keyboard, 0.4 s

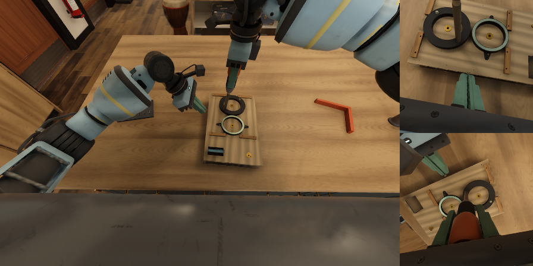R 100 287 366, -1 100 1, 27 0 96, 37. L 8 403 345, 57 82 -1, -12 7 -99, 2. Base. Camera 473, 0 86 51, 100 0 0

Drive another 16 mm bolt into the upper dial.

R> a1 f2 x36 L> d30 f16 s11 k4 q6 l4 x2
